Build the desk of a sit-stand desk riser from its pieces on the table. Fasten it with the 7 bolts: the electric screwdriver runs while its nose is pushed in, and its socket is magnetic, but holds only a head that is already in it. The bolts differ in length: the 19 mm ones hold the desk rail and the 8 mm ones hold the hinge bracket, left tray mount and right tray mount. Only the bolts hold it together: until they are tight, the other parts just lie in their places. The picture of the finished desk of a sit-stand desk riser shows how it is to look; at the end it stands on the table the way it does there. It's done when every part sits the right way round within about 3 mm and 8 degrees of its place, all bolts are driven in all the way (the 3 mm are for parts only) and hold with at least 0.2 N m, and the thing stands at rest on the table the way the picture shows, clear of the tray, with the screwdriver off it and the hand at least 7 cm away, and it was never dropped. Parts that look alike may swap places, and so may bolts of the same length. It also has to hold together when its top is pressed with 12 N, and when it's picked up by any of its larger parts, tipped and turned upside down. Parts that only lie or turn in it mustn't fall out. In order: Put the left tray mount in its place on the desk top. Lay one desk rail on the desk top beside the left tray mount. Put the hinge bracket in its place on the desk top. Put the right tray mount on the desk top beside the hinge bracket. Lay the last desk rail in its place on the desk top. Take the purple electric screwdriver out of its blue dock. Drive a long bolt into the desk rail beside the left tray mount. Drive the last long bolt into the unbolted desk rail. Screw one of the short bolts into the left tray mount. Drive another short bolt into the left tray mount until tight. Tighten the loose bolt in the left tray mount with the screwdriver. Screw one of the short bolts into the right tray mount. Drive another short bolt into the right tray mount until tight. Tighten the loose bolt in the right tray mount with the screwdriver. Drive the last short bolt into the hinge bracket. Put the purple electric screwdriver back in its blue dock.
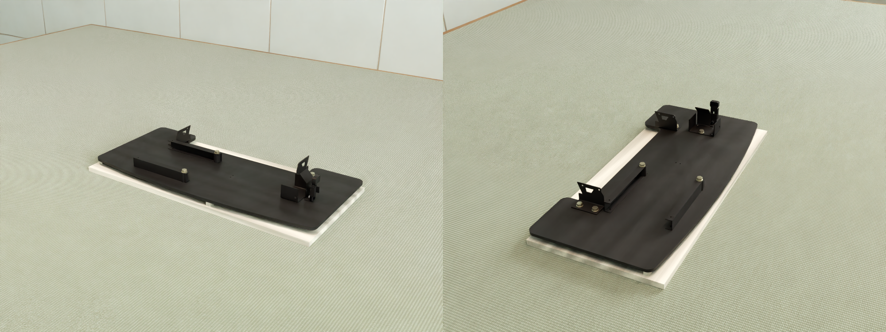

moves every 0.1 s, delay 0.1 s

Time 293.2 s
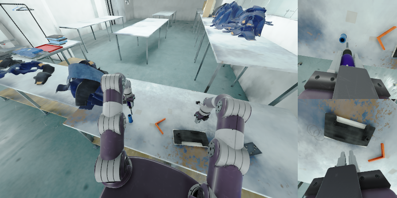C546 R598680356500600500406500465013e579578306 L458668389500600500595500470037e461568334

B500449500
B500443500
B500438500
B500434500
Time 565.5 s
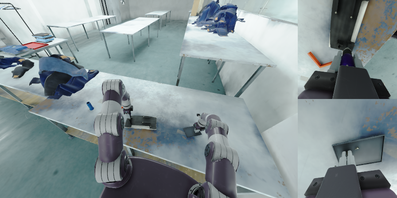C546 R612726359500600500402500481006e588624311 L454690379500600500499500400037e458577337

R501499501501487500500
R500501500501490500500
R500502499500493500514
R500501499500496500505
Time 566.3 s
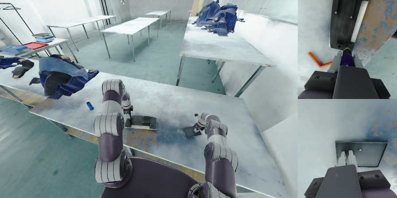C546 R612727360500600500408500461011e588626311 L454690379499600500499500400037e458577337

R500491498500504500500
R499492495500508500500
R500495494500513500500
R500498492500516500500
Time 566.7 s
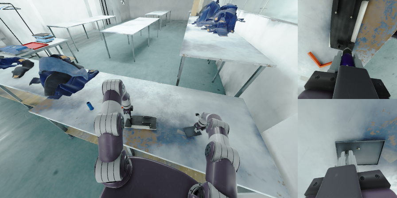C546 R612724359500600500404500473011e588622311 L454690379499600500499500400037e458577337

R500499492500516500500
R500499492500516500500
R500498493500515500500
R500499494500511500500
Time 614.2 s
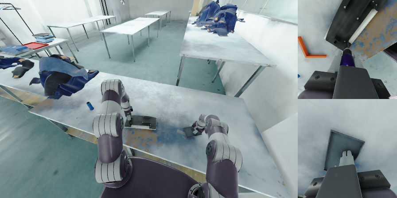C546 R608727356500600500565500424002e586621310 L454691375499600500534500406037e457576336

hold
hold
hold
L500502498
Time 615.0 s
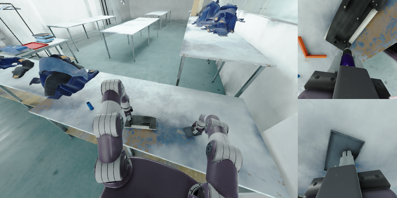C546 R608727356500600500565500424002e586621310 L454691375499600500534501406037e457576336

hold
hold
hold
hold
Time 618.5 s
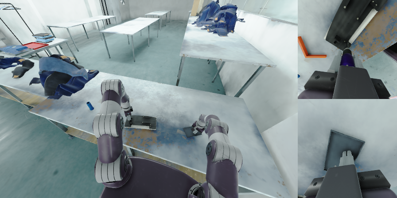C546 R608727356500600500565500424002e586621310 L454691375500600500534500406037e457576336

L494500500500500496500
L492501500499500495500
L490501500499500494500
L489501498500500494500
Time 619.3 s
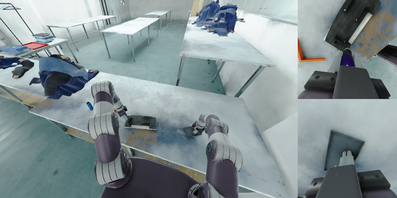C546 R608727356500600500565500424002e586622310 L446692375524597501533493406037e444579335

L487503495503499494500
R500500499 L487503494503500493500
L488502494503500493500
L489503495503499493500
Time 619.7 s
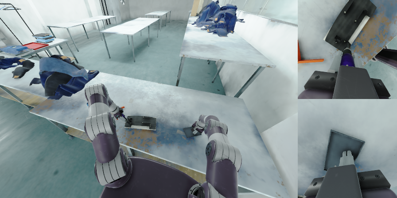C546 R608728356500600500565500424002e586623310 L442694373537593506533493406037e436583333

L491501495502500494500
L494498496502500496500
L497496497
hold
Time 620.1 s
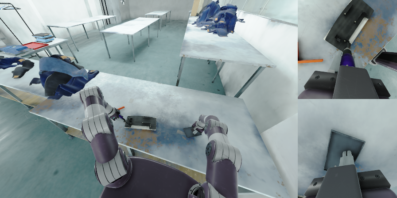C546 R608728356500600500565500424002e586623310 L439694372543590509533494406037e431585332

hold
L501498499500500499500
hold
hold
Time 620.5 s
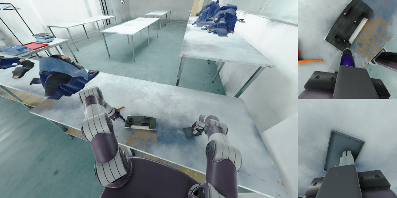C546 R608728356500600500565500424002e586623310 L439694372544589509533493406037e431585332

L500498499
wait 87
R500498499 L500496499
R500494499 L499490499
R500488498 L499483499500500502500
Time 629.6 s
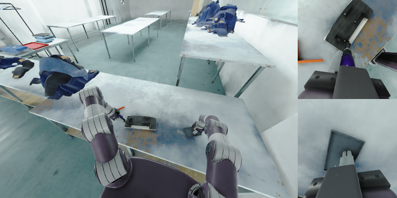C546 R608728356500600500565500424002e586622310 L439694372544589509533493406037e431584331

R500486498 L504481501499500506500
R501487498 L512484504498500510500
R501492498 L519486508497500514500
R501497499 L523486509496500517500
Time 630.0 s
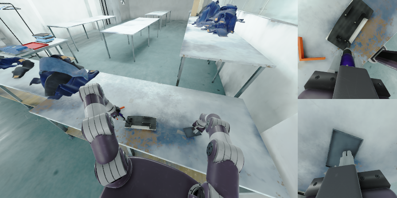C546 R608723356500600500565500424002e586617310 L442687374534594507534495406037e440576331

L524486510496500518500
L523486510497500517500
L519489508498500514500
L514494506498500511500
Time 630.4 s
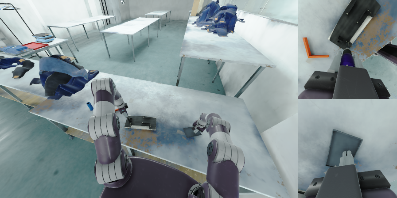C546 R608723356500600500565500424002e586617310 L451682378509600502534499406037e454571332

L508502503499500507500
L504508501
L502506499
L500501499500500500500
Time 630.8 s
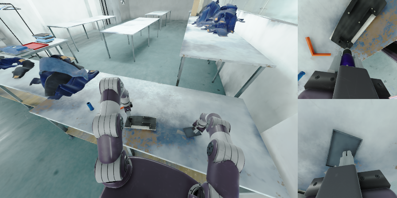C546 R608723356500600500565500424002e586617310 L454684380500600501535500406037e457573334

hold
hold
hold
hold
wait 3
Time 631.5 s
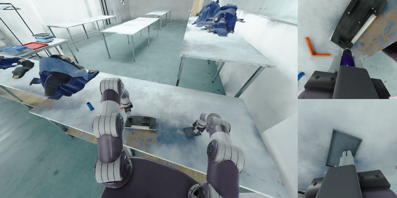C546 R608723356500600500565500424002e586617310 L454685380500600500534500406037e457573334

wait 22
L501499499
L501504498
L502510498
L501512498
L500510499
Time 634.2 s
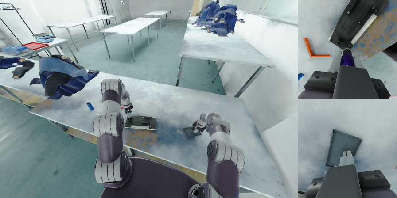C546 R608723356500600500565500424002e586617310 L454689380500600500534500406037e458576336

L499507498
L499503498
hold
L500499499
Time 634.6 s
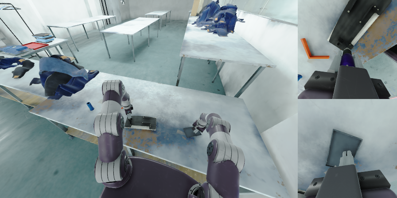C546 R608723356500600500565500424002e586617310 L454691379501600500534500406037e457578337

hold
hold
hold
hold
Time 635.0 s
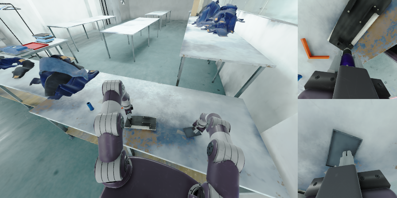C546 R608723356500600500565500424002e586617310 L454691380500600500534500406037e457578337

L500500499
L500501499
L500503499
L500504499
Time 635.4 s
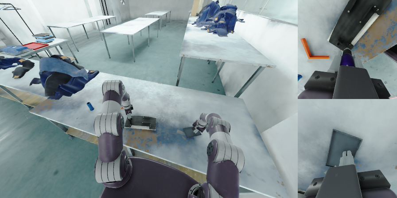C546 R608723356500600500565500424002e586617310 L454692380500600500534500406037e457578337

L500504499
hold
hold
hold
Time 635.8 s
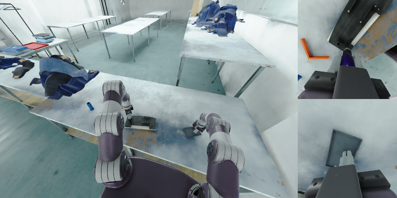C546 R608723356500600500565500424002e586617310 L454692380500600500534500406037e457579338

hold
L500502499
hold
hold
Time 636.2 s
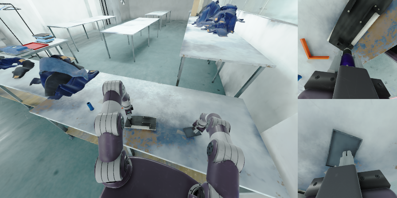C546 R608723356500600500565500424002e586617310 L454692380500600500534500406037e457579338

hold
hold
hold
L500502499
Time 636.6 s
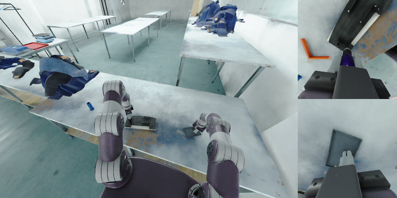C546 R608723356500600500565500424002e586617310 L454692380500600500534500406037e457579338

hold
L500502499
hold
hold
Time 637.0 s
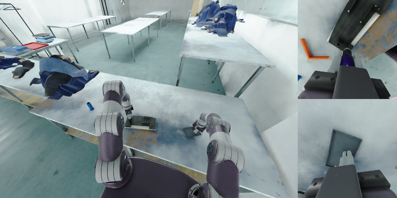C546 R608723356500600500565500424002e586617310 L454693380500600500535500406037e457579338

L500502499
hold
hold
hold
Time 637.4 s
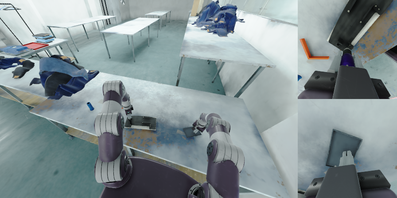C546 R608723356500600500565500424002e586617310 L454693380500600500535500406037e457579338

L500502499
hold
hold
hold
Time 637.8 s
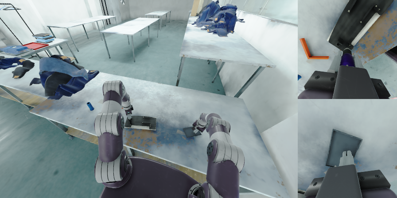C546 R608723356500600500565500424002e586617310 L454693380500600501536501407037e457579338

hold
hold
hold
hold
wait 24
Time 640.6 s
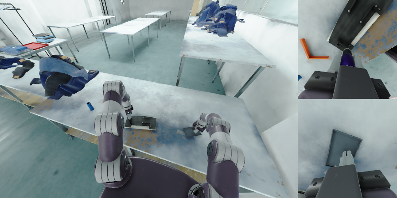C546 R608723356500600500565500424002e586617310 L454693380500600500534500406037e457579338

hold
hold
hold
L500501499
L500499499
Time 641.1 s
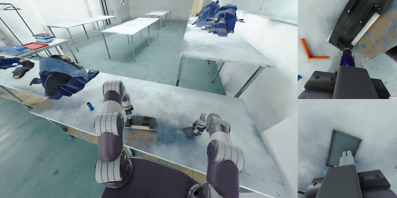C546 R608723356500600500565500424002e586617310 L454693380500600500534500406037e457579338

L498499498501500498500
L495500498501500497500
L493501497501500495500
L491501497501500495500
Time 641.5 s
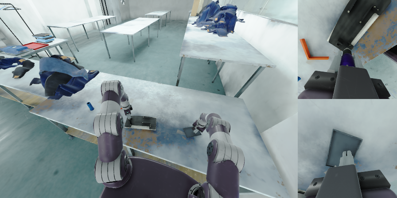C546 R608723356500600500565500424002e586617310 L453692379506600502534500406037e454579337

L490501496501500495500
L490501496500500495500
L489502496500500495500
L489502496501500495500
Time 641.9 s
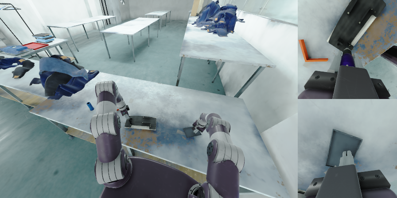C546 R608723356500600500565500424002e586617310 L449692379518598504534498406036e447580336

L488502496501500495500
L487502496501500494500
L487503496502500492500
L487503496502499492500
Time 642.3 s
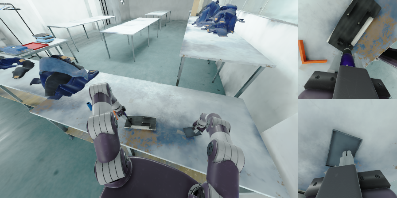C546 R608723356500600500565500424002e586617310 L444693378531595507533496406037e440582335

L488503496501500492500
L489503497501500493500
L492501497501500495500
L494498497501500497500
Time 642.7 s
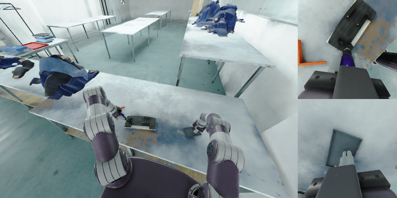C546 R608723356500600500565500424002e586617310 L440694377543590509533493406037e433587334

L497496498
hold
hold
hold
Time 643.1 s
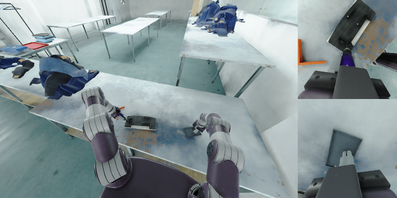C546 R608723356500600500565500424002e586617310 L440694377544590509533493406037e432587333

hold
L500498498500500499500
hold
hold
hold
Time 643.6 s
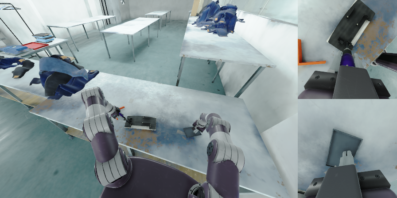C546 R608723356500600500565500424002e586617310 L440694376544589509533493406037e432587333

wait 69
R499499499 L500497499
R491498497501504503500 L499491498
R480496495501508506500 L499484498
R466494492500514509500 L506482496500500499500
R454494490500519513500 L516485493499501498500
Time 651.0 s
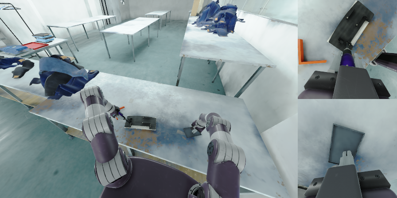C546 R599721354493600501556505417002e584613310 L440689376545589509533493406037e432583332

R446493489499521515500 L529489489497501497500
R443492489498522516500 L539490486497502496500
R442492488496523517500 L545490485497502495500
R443492488495522518500 L547490484496503495500
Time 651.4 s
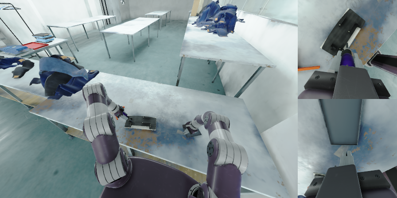C546 R576719350473596504524511404002e578606310 L455686371549587504530488405037e440578332

R443491489494522518500 L548490483496503495500
R443490489493522518500 L549489482496502495500
R445490489493520517500 L549489483496502495500
R450490490493517515500 L549490483496503495500
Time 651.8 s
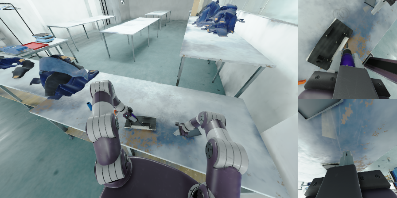C546 R552715346453588507492503400002e571604310 L475682364554584497526480405037e450574331

R463490493495512511500 L549490483496503494500
R477489497497506506500 L549489483496502494500
R489493498499502503500 L548489483496502494500
R497496499 L548490483496502495500
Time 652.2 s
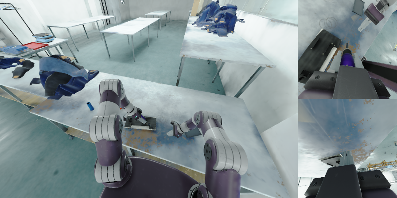C546 R541712345445583508481497402002e567602310 L496679358560579490521473406037e461572330

L544491484497502495500
L538493487497502496500
L527499490498501497500
L517504493
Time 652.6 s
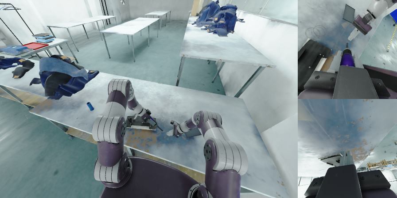C546 R540712345444583508480496402002e567602310 L511677353564576486517468407037e470572329

L508503497e506503506
L502500499
hold
hold
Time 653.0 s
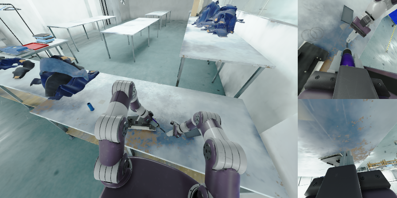C546 R541714345444583508481496402002e567603310 L514680352564575486517468407037e472574331

hold
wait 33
R499499499
R496496500
R493491502
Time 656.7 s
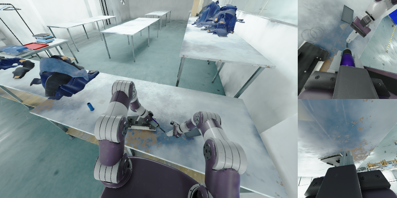C546 R540713345445583508480496402002e567603310 L514680352564575486517468407037e471574331

R491489502
R492490501
R495493499
R497495500
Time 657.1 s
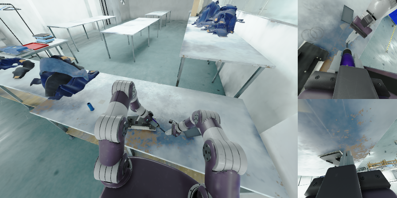C546 R537710346445583508480497402002e564600310 L514680352564575486517468407037e472574331

R498496500
R498496499
R498496499
R497496499
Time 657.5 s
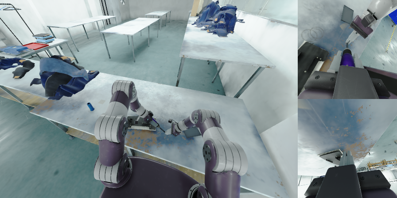C546 R536708346445583508480497402002e564599309 L513680352564575485517468407037e471574330

R497496500
R497495500
hold
hold
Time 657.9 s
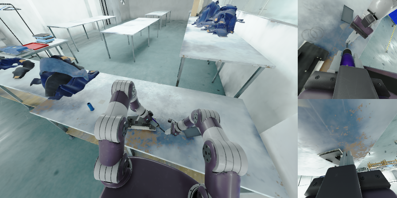C546 R536708346445583508480497402002e563598309 L513679352564575485517468407037e471574330

hold
hold
hold
hold
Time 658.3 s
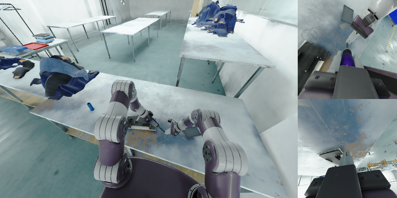C546 R535707346445583508480497402002e563598309 L513680352564575485517468407037e471574330

R500499499
R501500499
R501500499
hold
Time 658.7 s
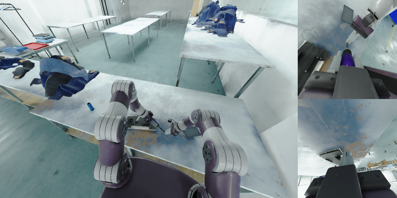C546 R536708346445583508481497402001e563598310 L513680352564575486517468407037e471574330

hold
hold
hold
hold
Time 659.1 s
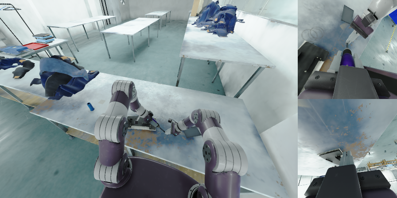C546 R536708346445583508481496402002e564598310 L513680352564575486517468407037e471574330

hold
hold
hold
hold
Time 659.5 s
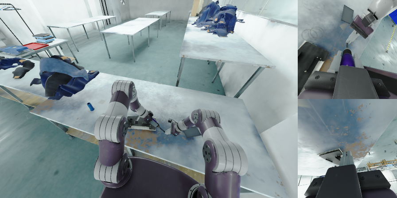C546 R536708346445583508481496402002e564598310 L513680352564575486517468407037e471574330

hold
hold
hold
hold
hold
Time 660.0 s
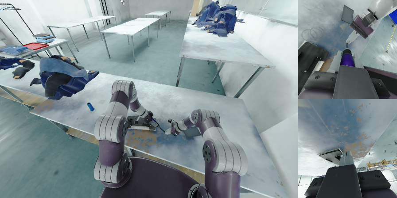C546 R536708346445583508481496402002e564598310 L513680352564575486517468407037e471574330

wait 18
R500500499500500500514
R500500499500500500508
hold
hold
